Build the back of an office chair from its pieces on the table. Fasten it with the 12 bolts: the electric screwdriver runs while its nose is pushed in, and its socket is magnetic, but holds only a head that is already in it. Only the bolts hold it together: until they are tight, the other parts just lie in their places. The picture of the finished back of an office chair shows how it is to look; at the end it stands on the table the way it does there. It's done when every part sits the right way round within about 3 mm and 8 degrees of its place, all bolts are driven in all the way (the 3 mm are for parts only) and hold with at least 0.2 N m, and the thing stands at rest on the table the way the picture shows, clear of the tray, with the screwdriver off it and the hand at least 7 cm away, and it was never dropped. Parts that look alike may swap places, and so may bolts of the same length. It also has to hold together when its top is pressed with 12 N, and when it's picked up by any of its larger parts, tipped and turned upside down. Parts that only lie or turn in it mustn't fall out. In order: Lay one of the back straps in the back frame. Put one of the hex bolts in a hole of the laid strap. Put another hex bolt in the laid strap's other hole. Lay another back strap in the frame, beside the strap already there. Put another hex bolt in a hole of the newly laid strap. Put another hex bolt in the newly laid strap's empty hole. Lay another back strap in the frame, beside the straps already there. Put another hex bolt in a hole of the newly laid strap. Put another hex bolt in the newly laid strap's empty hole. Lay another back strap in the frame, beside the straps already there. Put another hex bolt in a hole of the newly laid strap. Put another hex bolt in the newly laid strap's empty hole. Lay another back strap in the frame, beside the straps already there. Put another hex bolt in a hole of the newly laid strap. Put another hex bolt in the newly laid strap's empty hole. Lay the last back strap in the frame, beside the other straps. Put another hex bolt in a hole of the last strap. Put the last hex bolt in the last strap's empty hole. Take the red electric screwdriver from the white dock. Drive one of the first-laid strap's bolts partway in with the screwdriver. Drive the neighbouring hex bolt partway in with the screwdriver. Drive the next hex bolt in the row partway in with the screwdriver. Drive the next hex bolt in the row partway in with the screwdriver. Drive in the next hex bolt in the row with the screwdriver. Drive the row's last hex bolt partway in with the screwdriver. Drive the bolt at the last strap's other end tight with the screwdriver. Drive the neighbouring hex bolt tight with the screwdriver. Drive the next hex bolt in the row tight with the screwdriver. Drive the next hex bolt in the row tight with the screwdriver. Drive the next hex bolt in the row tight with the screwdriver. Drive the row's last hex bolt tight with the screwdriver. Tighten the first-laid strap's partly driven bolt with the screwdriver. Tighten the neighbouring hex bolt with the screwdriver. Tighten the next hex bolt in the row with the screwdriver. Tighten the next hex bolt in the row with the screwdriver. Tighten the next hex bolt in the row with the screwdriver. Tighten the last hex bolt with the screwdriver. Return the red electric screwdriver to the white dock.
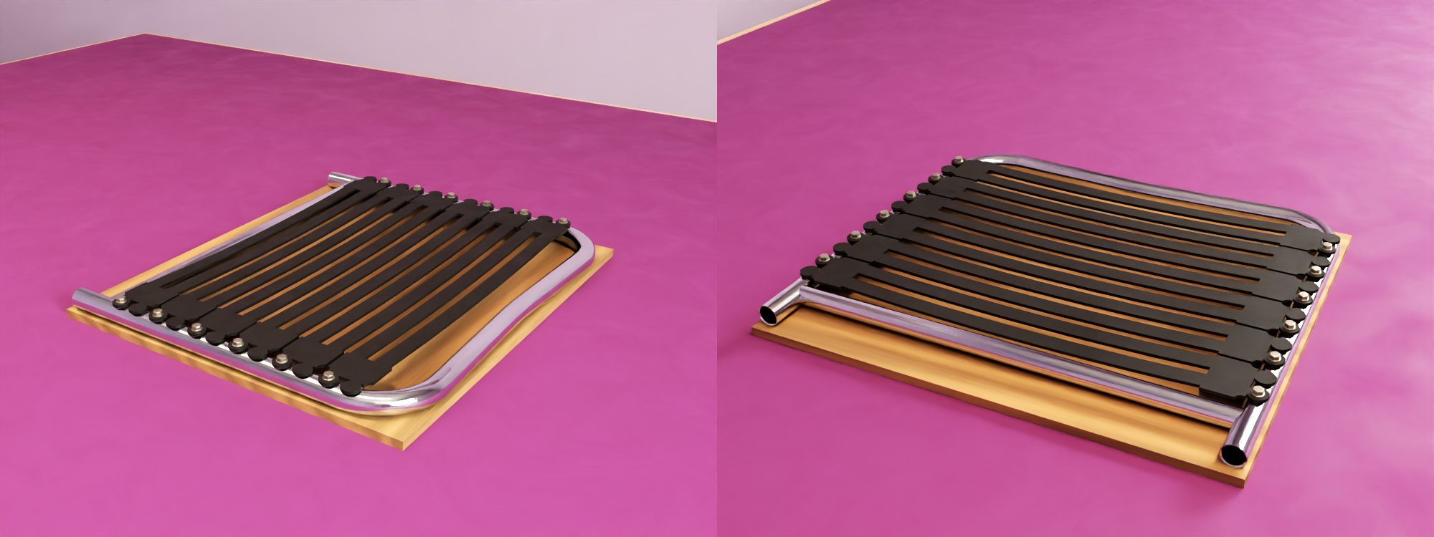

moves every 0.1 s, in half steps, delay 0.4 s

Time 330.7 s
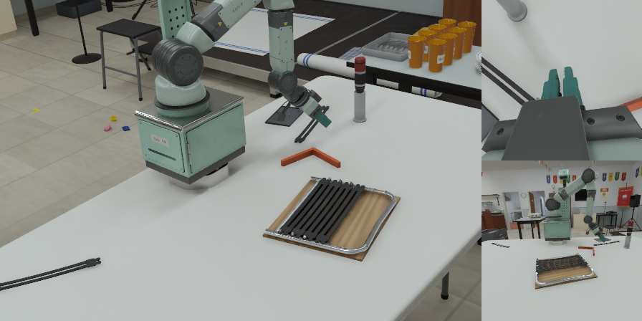C528 R556734745559577524538500408010e514608735

R472506597500442500500
R470508597500442500500e514518498
R466512596500442500500
R462516596500442502500
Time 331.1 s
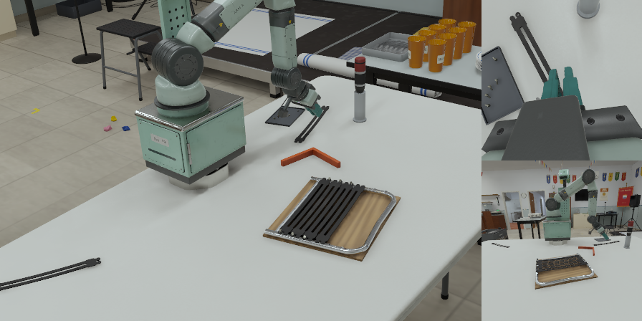C528 R551734767544577547573500432010e515608735

R461516589502446502500e531540484
R469518574502454500500
R477520559500464500500
R486520540500474500500
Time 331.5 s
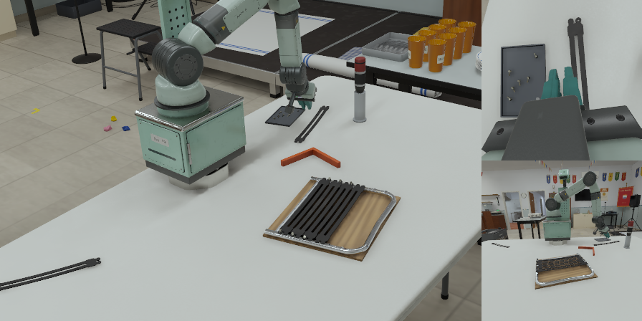C528 R543737791517577562596500474010e519614734

R493518521500486500500
R495514507500494500500
R497508504
R498504500
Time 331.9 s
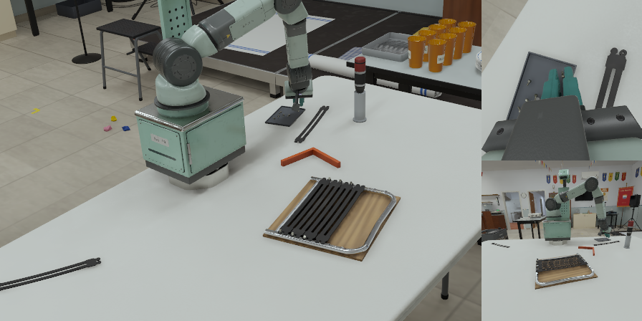C528 R538741804500577564600500501010e524623732

hold
hold
hold
hold
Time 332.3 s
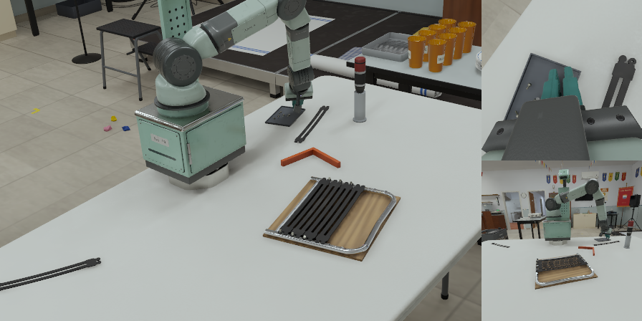C528 R537743805498577564600500504010e525626732

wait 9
R500504500
R502510500
R504518501
R504516501e509518495
hold
R500502500
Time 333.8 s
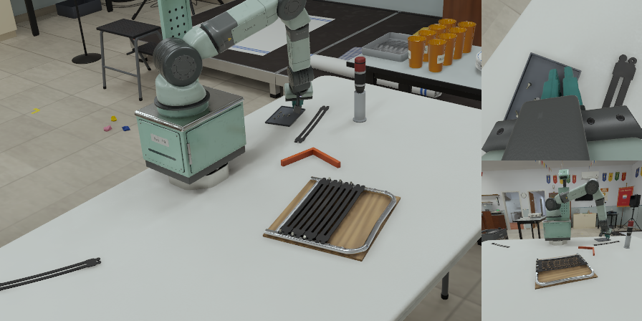C528 R537744805498577564600500503010e525626732

hold
hold
hold
hold
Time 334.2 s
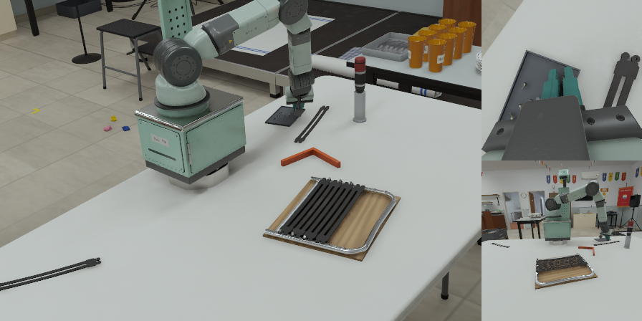C528 R538746805498577564600500503010e527629731

R500502500
R500504500e505508491
hold
hold
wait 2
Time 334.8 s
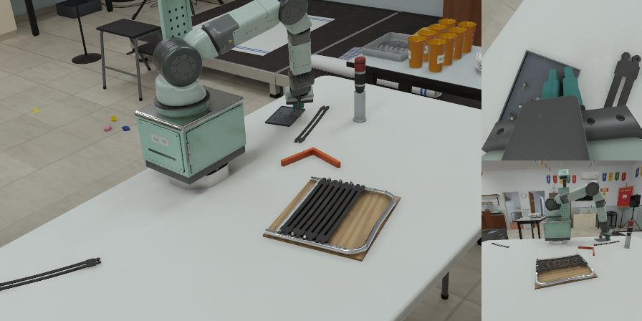C528 R537747805498577564600500503010e526629732

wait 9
R500502500500500500496
hold
hold
hold
hold
hold
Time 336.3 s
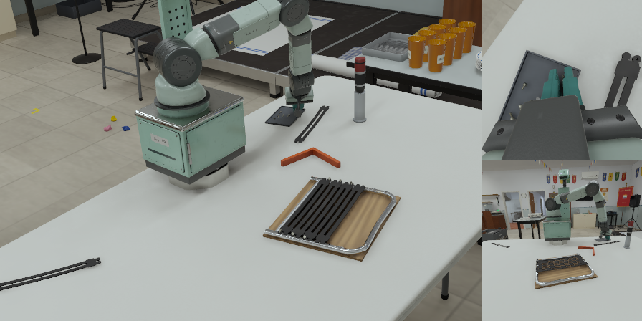C528 R537747805498577564600500504006e527630730

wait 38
R500500500
R500494498
R503488494498504500500
R507480481496510501500
R511474465494518501500
R517474440490528503500
R521474424488538502500
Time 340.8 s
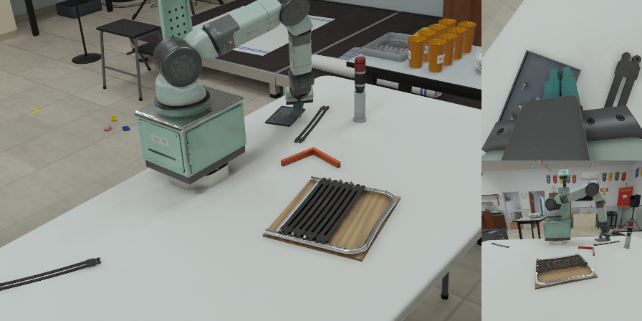C528 R537746804498577564600500503006e527628730

R528478405483546504500
R529484395481552505500
R528488387481554507500
R522488386483554508500
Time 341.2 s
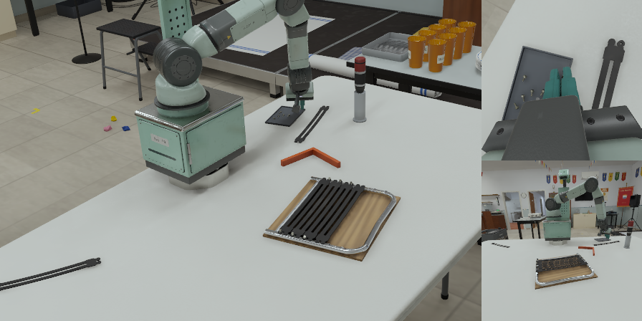C528 R540741795507580559599501487006e522617731

R520490386482554510500
R516492389484552512500
R514496389486552514500
R510498386488552516500
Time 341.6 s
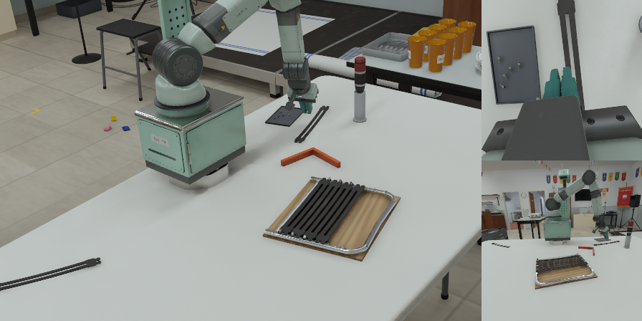C528 R545737776521587545590501456006e517609732

R508500388488552516500
R506498386490552517500
R506498386492552517500
R504500385493552517500
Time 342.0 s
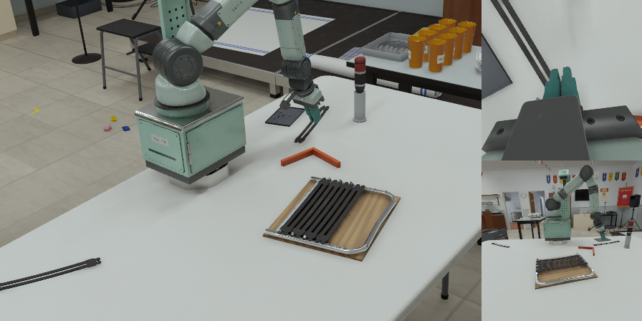C528 R549736752528593526566501425006e514602728

R500502389495550518500
R497502391497550518500
R497502393499550518500
R493502390501552520500
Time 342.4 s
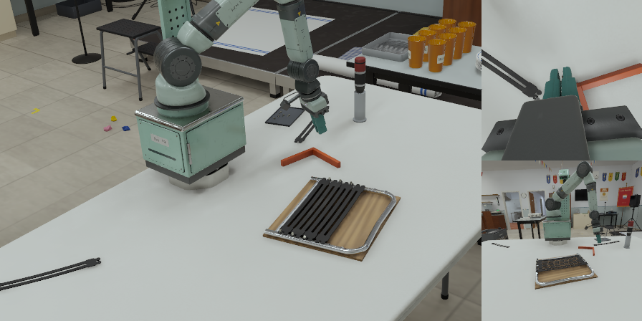C528 R551735728522597509533501406006e516600718

R492500388501552518500
R490498389503552519500
R487498391506550517500e491510396
R487498395508550517500
